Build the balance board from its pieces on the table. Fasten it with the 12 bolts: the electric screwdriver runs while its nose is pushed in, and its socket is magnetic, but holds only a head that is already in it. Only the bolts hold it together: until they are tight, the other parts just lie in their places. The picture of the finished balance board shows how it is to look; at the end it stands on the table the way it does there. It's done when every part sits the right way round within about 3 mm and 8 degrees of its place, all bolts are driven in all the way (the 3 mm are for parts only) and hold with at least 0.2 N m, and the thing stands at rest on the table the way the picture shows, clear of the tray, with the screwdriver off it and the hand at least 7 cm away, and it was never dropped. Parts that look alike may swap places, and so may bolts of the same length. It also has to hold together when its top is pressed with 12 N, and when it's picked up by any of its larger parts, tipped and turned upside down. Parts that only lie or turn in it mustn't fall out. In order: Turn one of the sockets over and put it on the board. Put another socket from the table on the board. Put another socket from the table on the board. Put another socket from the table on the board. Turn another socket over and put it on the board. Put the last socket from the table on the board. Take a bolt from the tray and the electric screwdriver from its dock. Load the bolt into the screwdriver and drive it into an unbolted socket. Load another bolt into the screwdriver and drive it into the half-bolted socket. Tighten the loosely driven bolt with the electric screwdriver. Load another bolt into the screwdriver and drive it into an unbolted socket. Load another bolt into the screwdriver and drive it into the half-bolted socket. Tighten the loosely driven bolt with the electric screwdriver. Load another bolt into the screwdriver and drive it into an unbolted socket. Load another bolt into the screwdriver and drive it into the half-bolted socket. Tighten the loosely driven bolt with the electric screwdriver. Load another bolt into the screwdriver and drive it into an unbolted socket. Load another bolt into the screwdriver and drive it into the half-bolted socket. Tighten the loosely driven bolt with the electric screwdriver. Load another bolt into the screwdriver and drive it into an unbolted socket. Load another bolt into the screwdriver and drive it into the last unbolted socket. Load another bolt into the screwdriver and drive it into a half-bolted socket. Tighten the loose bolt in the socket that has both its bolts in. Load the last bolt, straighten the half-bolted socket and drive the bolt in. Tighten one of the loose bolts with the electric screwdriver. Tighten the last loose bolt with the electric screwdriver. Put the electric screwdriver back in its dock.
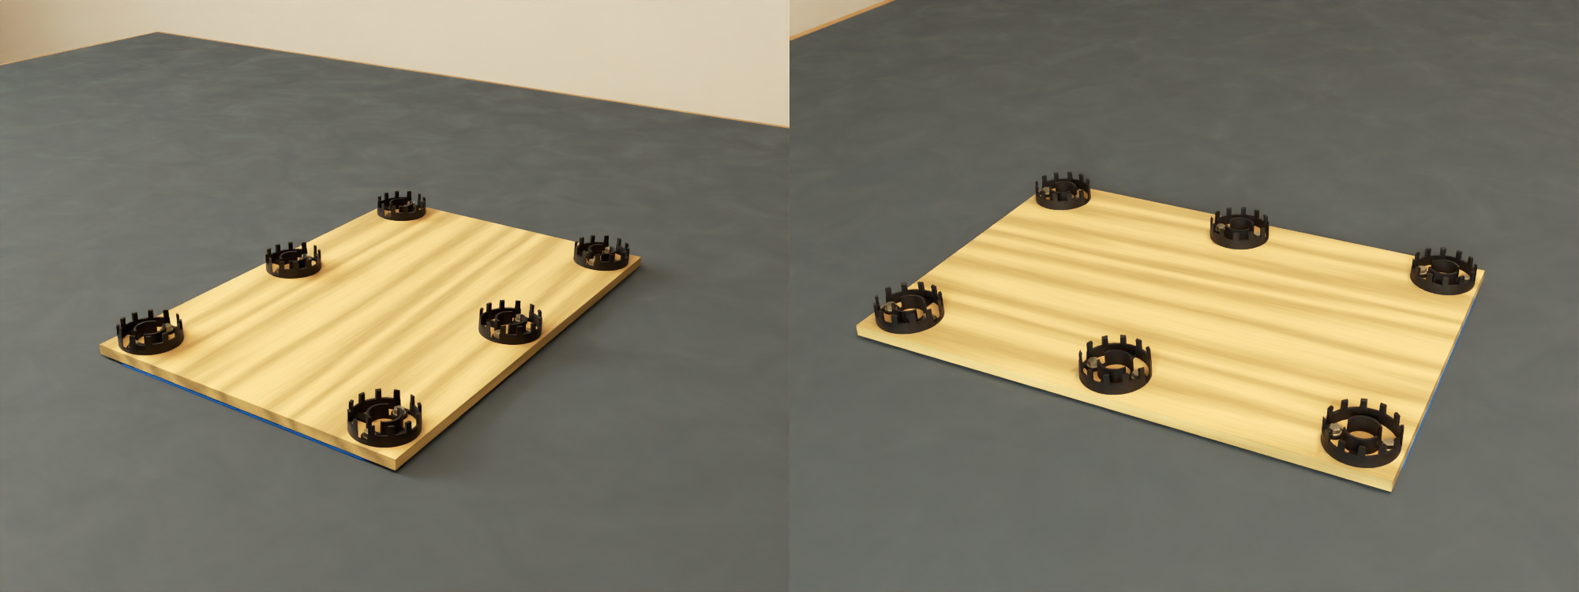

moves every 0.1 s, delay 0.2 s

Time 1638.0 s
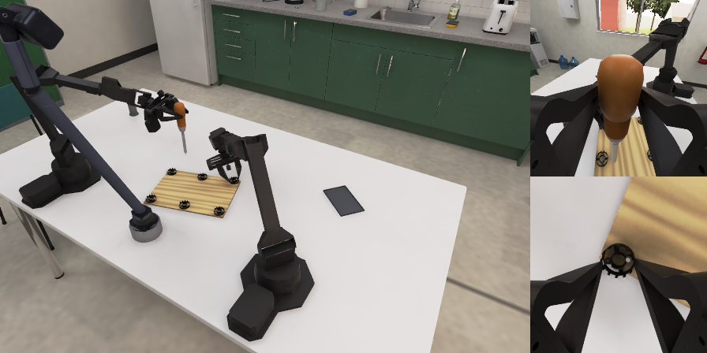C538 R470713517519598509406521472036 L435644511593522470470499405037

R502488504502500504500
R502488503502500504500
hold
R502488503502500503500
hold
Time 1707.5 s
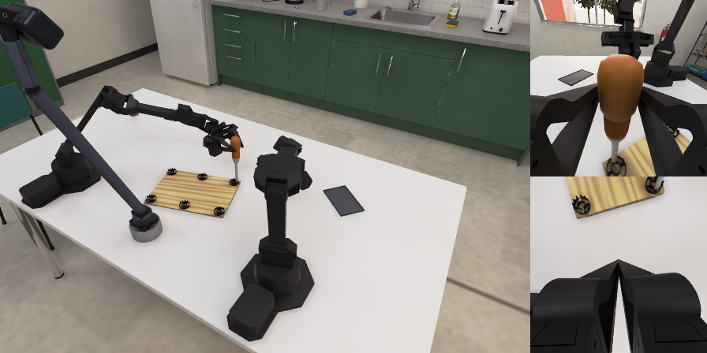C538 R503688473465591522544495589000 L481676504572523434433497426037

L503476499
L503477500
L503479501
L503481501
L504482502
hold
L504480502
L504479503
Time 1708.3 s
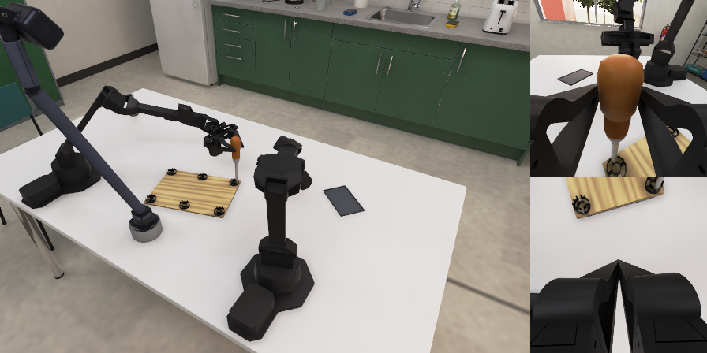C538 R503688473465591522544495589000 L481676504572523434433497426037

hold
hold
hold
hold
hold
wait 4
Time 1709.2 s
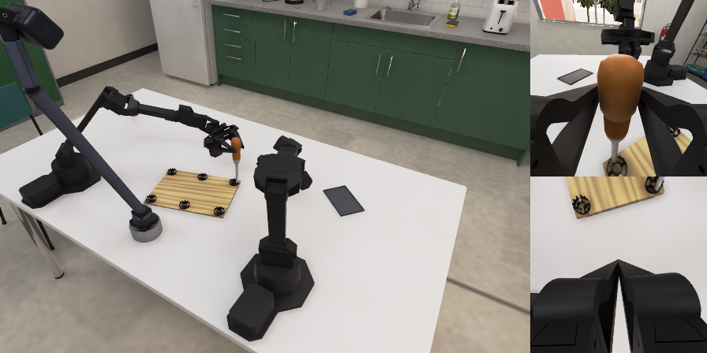C538 R503688473465591522544495589000 L481677504571523434433497426037

hold
hold
hold
hold
hold
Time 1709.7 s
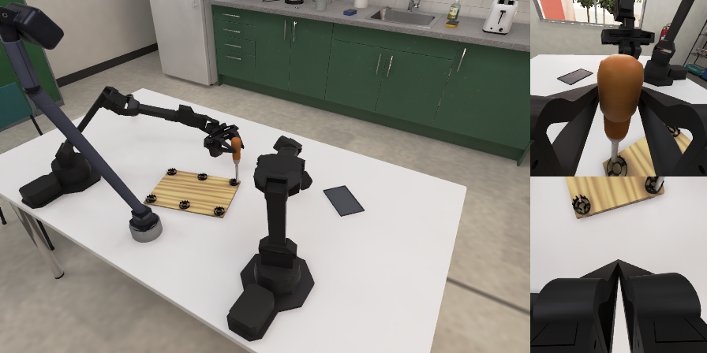C538 R503688473465591522544495589000 L481677504571523434433497426037

hold
hold
hold
hold
hold
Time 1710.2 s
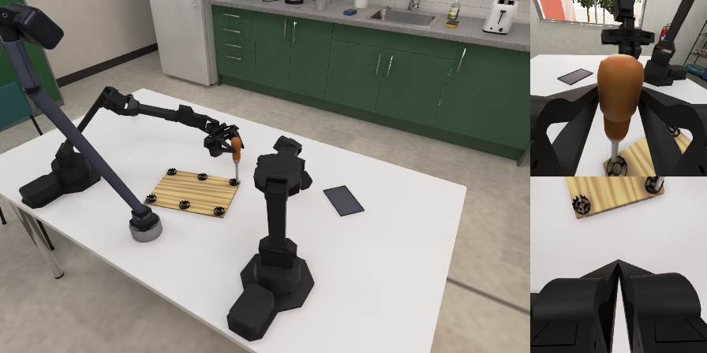C538 R503688473465591522544495589000 L481677504571523434433497426037

hold
hold
hold
L502477502
L501476500
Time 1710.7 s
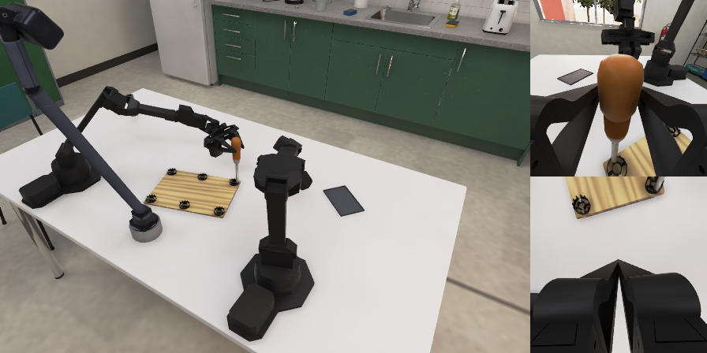C538 R503688473465591522544495589000 L481677504571523434433497426037

L499476499
L499477500
L499477501
hold
L500475502
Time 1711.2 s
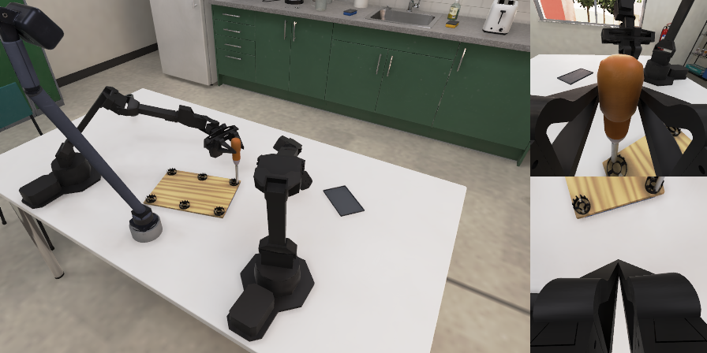C538 R503688473465591522544495589000 L481678504571523434433497426037

L499476502
hold
hold
hold
hold
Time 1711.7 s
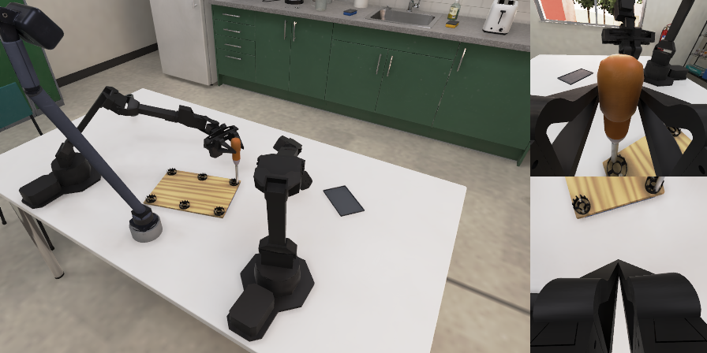C538 R503688473465591522544495589000 L481678504572522434433497426037

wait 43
L500477501
R496497504501501501500 L500482502500500497500
R491501506501501502500 L500489502500500498500
R483505510501501503500 L500496502500500499500
R473510515502502505500 L499502501500500500500
R462514518503503507500 L499506501500500501500
R453517519503504508500 L499509501
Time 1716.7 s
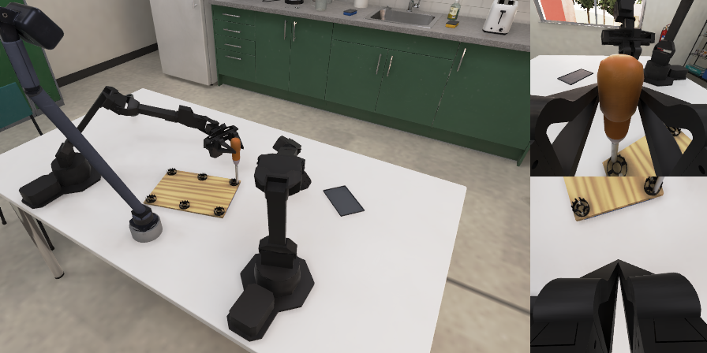C538 R501689475464590523546496589000 L481678504572522434433497426037

R448521520502505509500 L498509500
R447524520502506508500 L498509500501500501500
R450526520502506507500
R454526520503505506500
R461526518 L498508500
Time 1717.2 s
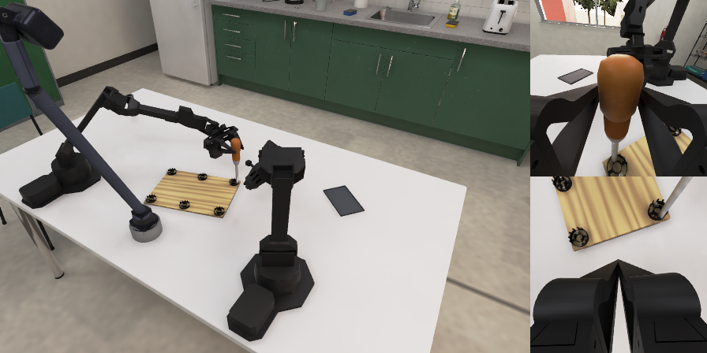C538 R483698482456586528551498586000 L481679504572522434433497426037

R469525516502502502500 L498506500
R477522514 L500494500501500499500
R483517514 L501479500501500497500
R488511511 L501471500501500495500
R491507508501500500500 L501466500
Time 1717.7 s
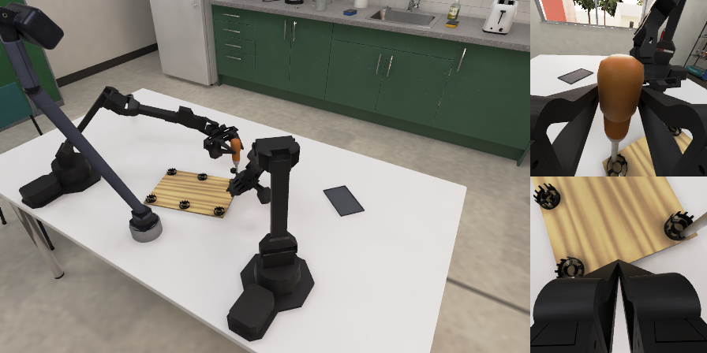C538 R471709487454584530554500584000 L481679504572522434433497426037

R494503505 L501467500500500494500
R495501503500500500500
R497499501
R497499501
R497500500
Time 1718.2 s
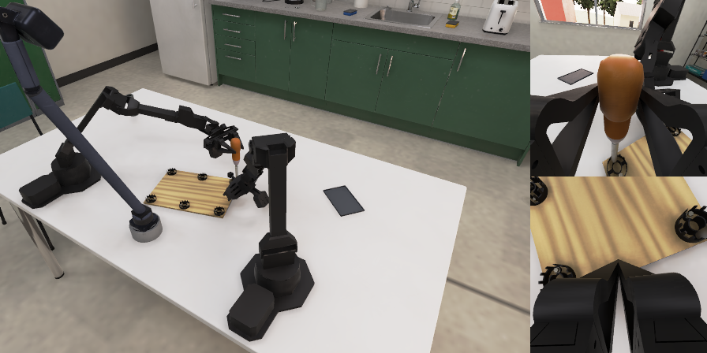C538 R469714488455584529554500584000 L481678504572522434433497426037

hold
hold
hold
hold
hold
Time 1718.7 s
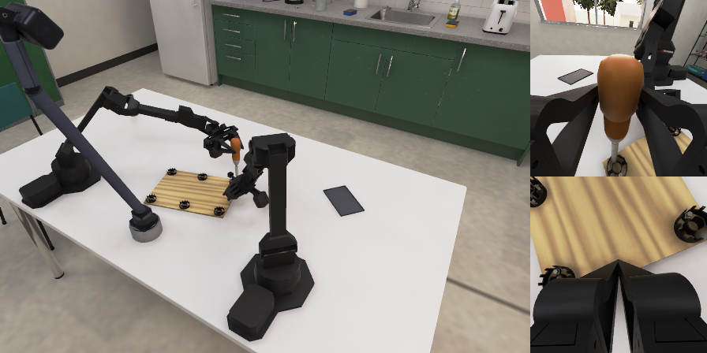C538 R469714488455584530555500583000 L481678504572522434433497426037

hold
L501464501
L501458501500500493500
L500453501500500492500
L500448501
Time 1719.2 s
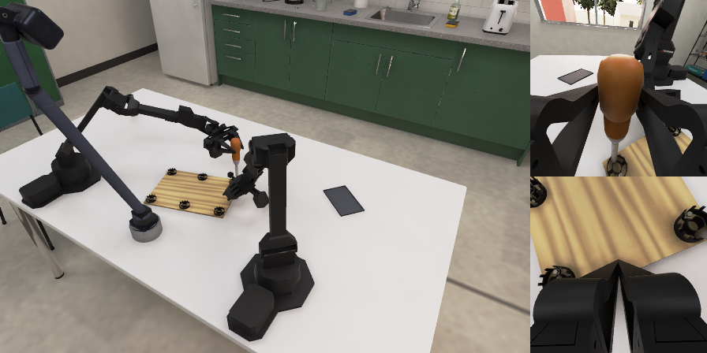C538 R469714488455584530555500583000 L481678504572522434433497426037

L500443502499499492500
L500438501
L500434501
L500436501
L500445501
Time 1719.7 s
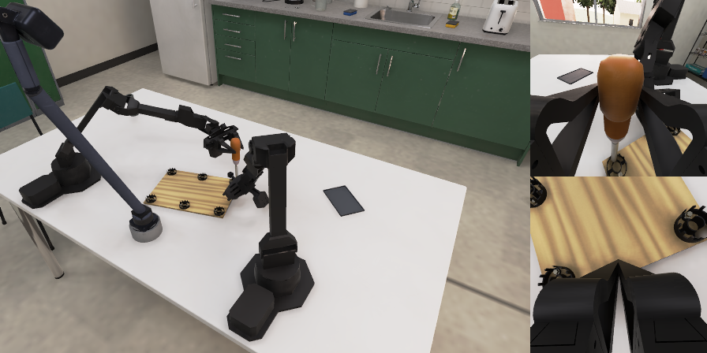C538 R469714488455584530555500583000 L480676504571523434433496426037

hold
hold
hold
hold
hold
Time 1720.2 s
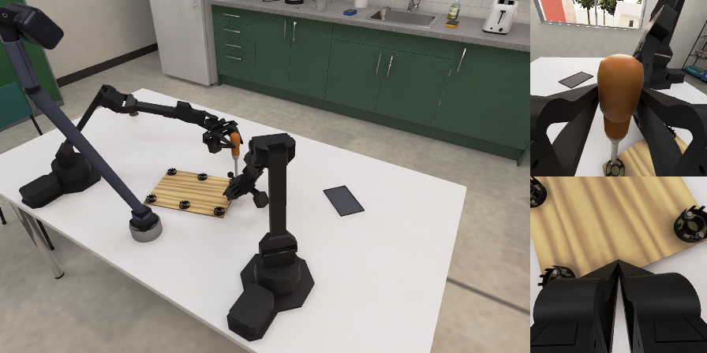C538 R469714488455584530555500583000 L480672504572522434433497426037

hold
hold
hold
hold
hold
